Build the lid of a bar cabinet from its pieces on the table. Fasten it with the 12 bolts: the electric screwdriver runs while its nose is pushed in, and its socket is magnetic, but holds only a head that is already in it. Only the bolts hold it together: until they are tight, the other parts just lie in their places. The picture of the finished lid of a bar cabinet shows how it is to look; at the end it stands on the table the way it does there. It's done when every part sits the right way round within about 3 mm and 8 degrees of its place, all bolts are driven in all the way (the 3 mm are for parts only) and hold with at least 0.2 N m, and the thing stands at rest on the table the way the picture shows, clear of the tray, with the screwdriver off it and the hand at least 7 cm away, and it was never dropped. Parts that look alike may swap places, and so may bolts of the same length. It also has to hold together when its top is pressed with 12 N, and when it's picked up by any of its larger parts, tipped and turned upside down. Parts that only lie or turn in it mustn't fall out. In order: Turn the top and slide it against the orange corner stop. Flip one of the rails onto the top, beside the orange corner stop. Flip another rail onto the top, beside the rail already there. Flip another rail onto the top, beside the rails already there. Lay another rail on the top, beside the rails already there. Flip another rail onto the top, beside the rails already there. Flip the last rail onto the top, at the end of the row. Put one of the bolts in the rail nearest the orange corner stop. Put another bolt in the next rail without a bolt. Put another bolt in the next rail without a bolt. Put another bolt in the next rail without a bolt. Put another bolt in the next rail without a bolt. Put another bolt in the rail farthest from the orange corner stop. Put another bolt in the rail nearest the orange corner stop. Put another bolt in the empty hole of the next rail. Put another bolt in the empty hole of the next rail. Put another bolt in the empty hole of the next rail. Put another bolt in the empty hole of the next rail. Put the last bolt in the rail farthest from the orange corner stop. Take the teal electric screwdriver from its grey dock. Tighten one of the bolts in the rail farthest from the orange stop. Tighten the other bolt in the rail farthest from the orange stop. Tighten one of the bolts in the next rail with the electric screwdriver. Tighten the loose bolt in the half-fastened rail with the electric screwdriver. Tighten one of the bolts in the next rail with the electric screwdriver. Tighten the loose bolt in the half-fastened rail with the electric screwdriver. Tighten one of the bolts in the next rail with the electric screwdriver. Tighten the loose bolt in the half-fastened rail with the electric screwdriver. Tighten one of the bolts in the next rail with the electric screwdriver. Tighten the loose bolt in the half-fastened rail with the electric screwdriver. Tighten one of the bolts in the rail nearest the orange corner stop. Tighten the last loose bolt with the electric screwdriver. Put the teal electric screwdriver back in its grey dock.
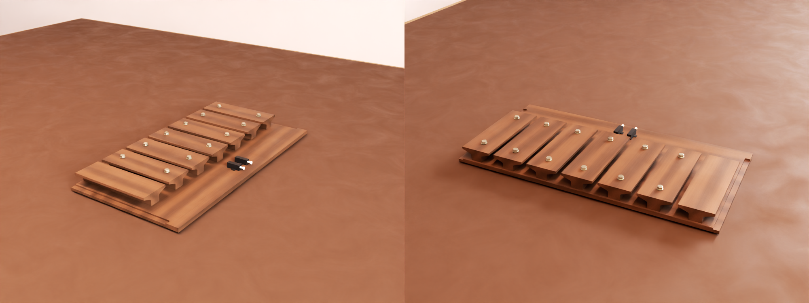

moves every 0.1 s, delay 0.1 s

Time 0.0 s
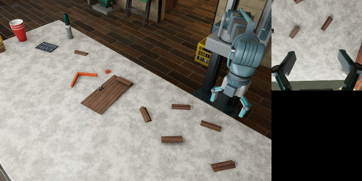C543 R581647389500600501571501430096e590598410

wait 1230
R500498500
R500493500
R497490503500501500460
R487493511500504500460
R475500521500507500460
R462509531500511500460
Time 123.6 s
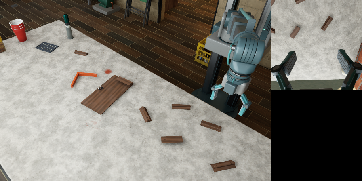C543 R580645389500600501571501429089e589596410

R455515538500513500461
R451520542500515500500
R451522544500515500500
R451523543500515500500
R451524543500515500500
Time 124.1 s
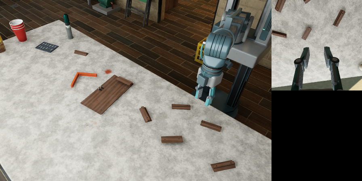C543 R562651405500600501556501417035e574602425

R451524542500515500500
R451524543500515500500
R452525542500515501500
R452526542501514501500
R453526541501514501500
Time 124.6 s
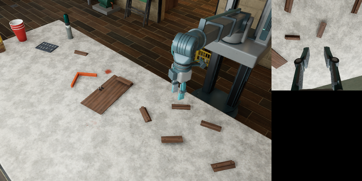C543 R542661423501600501537500407035e556611442

R452524540500514500500
R452524540500515500500
R452525541500515500500
R452526541500515500500
R451527541500515500500
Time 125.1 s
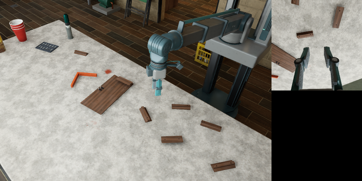C543 R522671440501600501516501401035e538621457

R451527541500514500500
R452527541501514501500
R452526541501514501500
R452526542501515501500
R451526542500515500500
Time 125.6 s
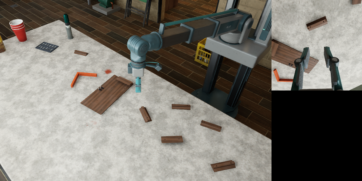C543 R502683457501600501495501400035e521631472

R451527543500514500500
R452530542500514500500
R452531541500514501500
R453532540500514501500
R453531540500514500500
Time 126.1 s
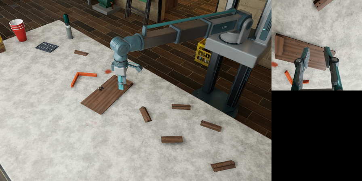C543 R482695475502600501474501403035e502641488

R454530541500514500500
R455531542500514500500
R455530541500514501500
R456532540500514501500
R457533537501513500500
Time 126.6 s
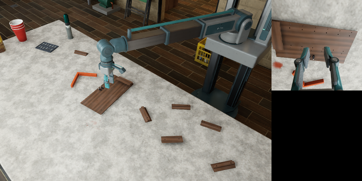C543 R463708492502600500455501411035e484653503

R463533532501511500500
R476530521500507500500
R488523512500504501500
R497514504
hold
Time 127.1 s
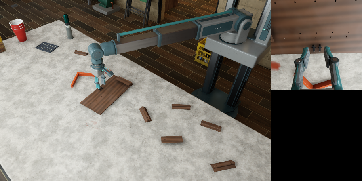C543 R449721504502600500443501418035e471664513

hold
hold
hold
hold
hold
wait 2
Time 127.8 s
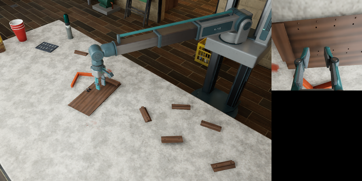C543 R449722504501600501443501418035e472666513

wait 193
R500497500
R500492500
R496485500
R491479499
R477480498500499499500
R462485495500497499500
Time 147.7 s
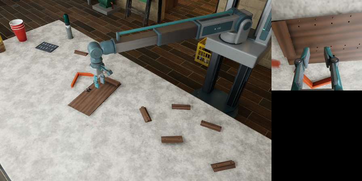C543 R447717504501600501443501418035e471662513

R453498494500496500500
R454512494500496500500
R466521496
R481523497
R493518498
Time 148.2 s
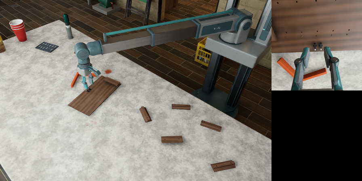C543 R431719502502600501446502416035e454662511

hold
hold
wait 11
R500501500
R500503501
R501505501
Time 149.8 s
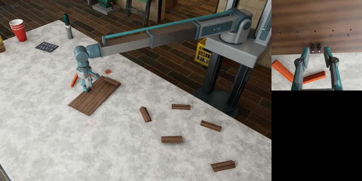C543 R430722502501600501446501416035e452666510

R501506501
R501507500
R500507500
R500507500
R500507500
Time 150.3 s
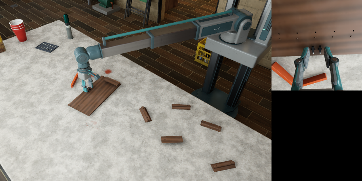C543 R430725502502600501446501416035e453668510

R500506500
hold
R500503500
R500502500
R500503500
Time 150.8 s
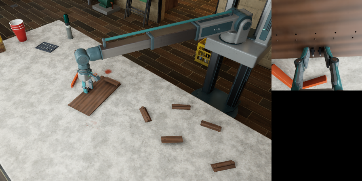C543 R430727502501600501446501416036e453670510

hold
R500503500
hold
R500500500
hold
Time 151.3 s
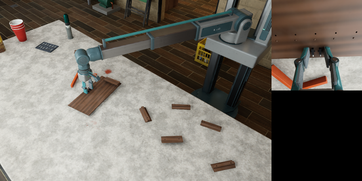C543 R430728502501600501446501416035e453670510

hold
hold
hold
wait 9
R500499500
R500498500500500500490
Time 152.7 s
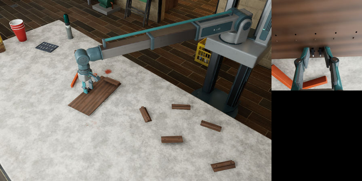C543 R430727502501600501446501416036e453670510

R500498500500500500490
R500499500500500500464
hold
hold
hold
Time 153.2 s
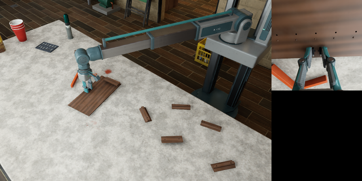C543 R430727502501600501446501416023e453670510

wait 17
R499500499500499500500
R499500494500498500500
R499500487500495500500
R500500478500492500500
R499500471500488500500
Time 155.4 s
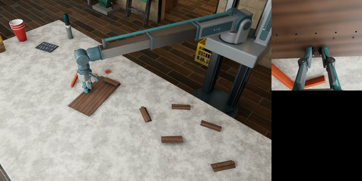C543 R430727501501600501448501414023e452670509

R500500468500484500500
R500499468500480500500
R502500471500478500500
R503500475500477500500
R504500480500477499500
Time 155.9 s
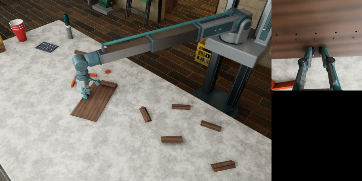C543 R430727488501600501470501405023e452670497

R505499483500477499500
R506499486500476500500
R506499489500476500500
R507499492500477500500
R508500494500477499500
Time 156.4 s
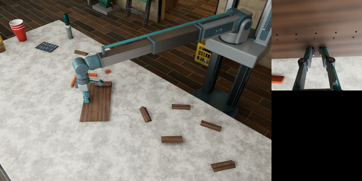C543 R431727481501600501505501400023e454670491

R509500496500477499500
R510500497500477499500
R509500499500477500500
R509500501500476500500
R509500502500476500500
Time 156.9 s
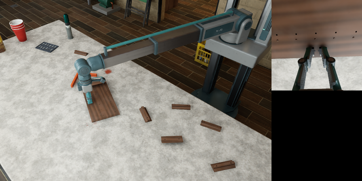C543 R435727480501600502538501407023e457670489

R511499504500476500500
R511499505500477499500
R512499507500477499500
R511500509500477499500
R511500511500477500500
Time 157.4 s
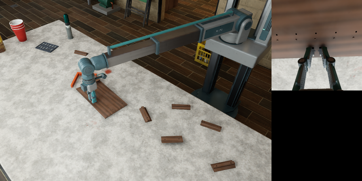C543 R439727481500600501567501426023e461670491

R510500513500477500500
R510500515500476500500
R509499518500476500500
R508499520500476500500
R505499523500478500500
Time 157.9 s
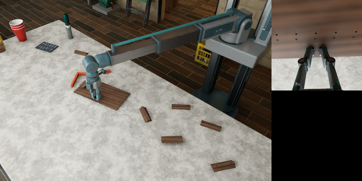C543 R443727486499600501589501454023e466670496

R503500525501479500500
R500500525501481500500
R497500524501485500500
R494500520500490500500
R493500516
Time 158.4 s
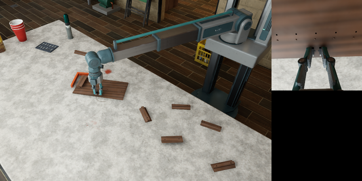C543 R444727496499600501598501482023e468670505

R494500510
hold
hold
hold
hold
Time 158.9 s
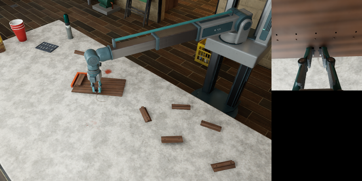C543 R442727500499600501599501486023e466670509

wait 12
R499500502
R498500504
R497500505
R497500506
R497500505
R497500505
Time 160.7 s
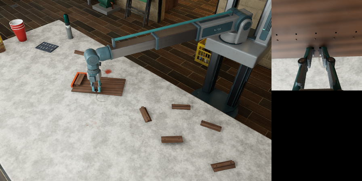C543 R441727502499600501599501486023e465670510

R497499505
R497499505501500500500
hold
hold
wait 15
R497500505
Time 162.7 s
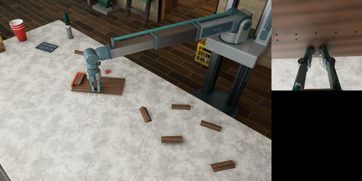C543 R441727502500600500599500486023e464670511

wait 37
R497500506501500500515
R497500506501500500513
hold
hold
R500500499
hold
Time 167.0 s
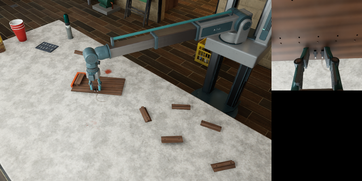C543 R440727504500600501599501486036e463670512

hold
hold
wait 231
R500498500
R501492500
R507485496501499501490
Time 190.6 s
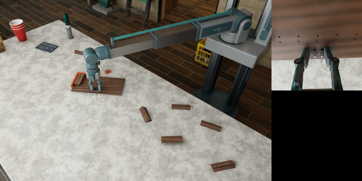C543 R440727504500600501599501486036e464670512

R517480488503497502500
R530480478506494502500
R542483470509493503500
R550487465511492503500
R553489463512492503500
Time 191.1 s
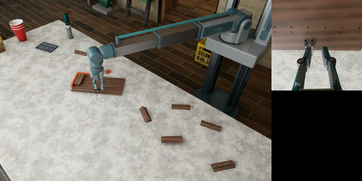C543 R448720498497600507600503492026e473663504

R553491462512491502500
R552492462512491502500
R551494462512491502500
R551495462513491502500
R551496462513492501500
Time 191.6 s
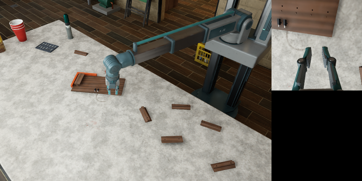C543 R470716482491597523600508505026e496661482

R551497461513492501500
R551498461512492500500
R550499461512492500500
R550501461513492500500
R551502460513492500500
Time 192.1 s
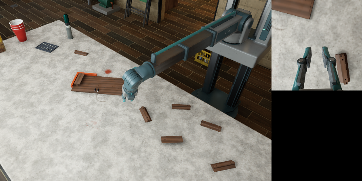C543 R491714465486591539598507519026e518663460

R551505461513492500500
R548509463512493499500
R539513471510495499500
R524517481506497499500
R511516491
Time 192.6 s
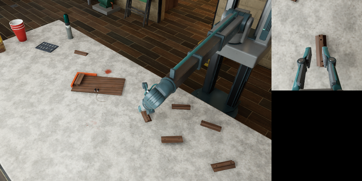C543 R512717449481583553595502530026e538670439

hold
hold
hold
hold
hold
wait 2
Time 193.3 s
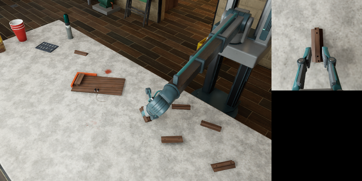C543 R514721447481582555595501531026e541674436

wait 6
R500502500
R501507500
R501512500
R501515500
R501514500
hold
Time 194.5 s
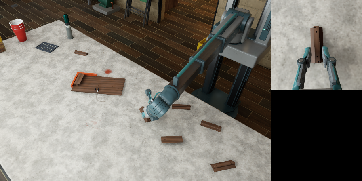C543 R515725447481582555595501531026e541678436

hold
hold
R500500500500500500474
hold
hold
hold
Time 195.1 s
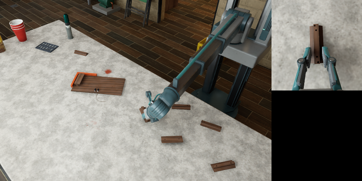C543 R515726447481582555595501531025e541678436

hold
hold
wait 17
R500500500
R500495500
R499487501499500500500
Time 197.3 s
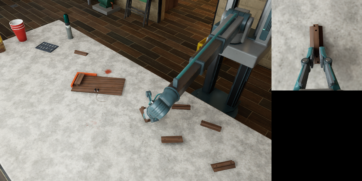C543 R515726447481582555595501531013e541678436

R494475503496499498500
R488466505491499495500
R481466508486499491500
R475471509482498490500
R472478511480498489500
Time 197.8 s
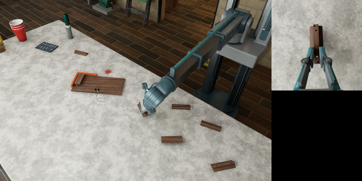C543 R511715449486588545595498532013e537667441

R472483511480498489500
R472486511480498489500
R472489511480498489500
R472492512479498489500
R472493512479498490500
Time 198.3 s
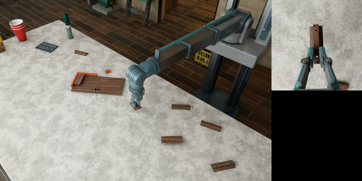C543 R499709454500598517593493536013e519655458

R472494512479498490500
R473494511479498490500
R473496511479498490500
R473496510479498490500
R473497510479498491500
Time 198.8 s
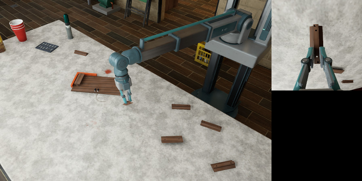C543 R487706458515598487591492541013e502652478

R472497510479498491500
R472497510478498491500
R471498510478498491500
R471499511478498491500
R471501511479498491500
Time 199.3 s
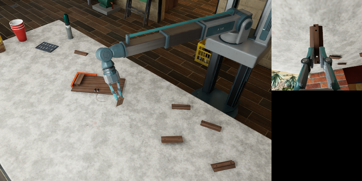C543 R475705463528587459588494546013e484656496

R471502511479498491500
R471504510478499492500
R472508510479499492500
R474512511480499493500
R482515508486499495500
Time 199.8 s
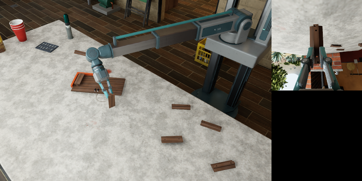C543 R463707467539566435587498550013e467668511

R490518505492500497500
R497513501
R499508500
hold
hold
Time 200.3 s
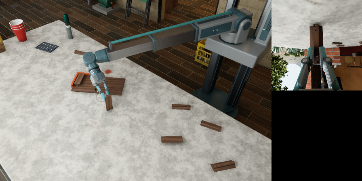C543 R460713469541558429587500550013e460678517

hold
R500500500
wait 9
R500501500
R500502500
hold
R500502500
hold
R500502500
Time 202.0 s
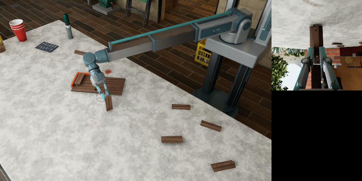C543 R460713469541558429587500550013e460679517

R500502500
R500502500
hold
R500500500
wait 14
R500500500500500500539
hold
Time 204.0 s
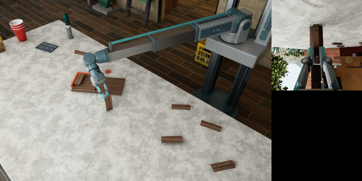C543 R460714469541558429587500550013e460679517

hold
hold
hold
hold
hold
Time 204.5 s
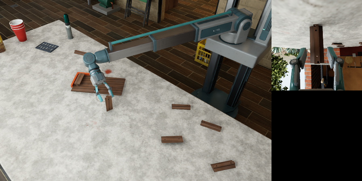C543 R460714469541558429587500550053e460679517

hold
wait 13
R500500500501500501500
R500500499504500502500
R501499499508500505500
R501498498513500508500
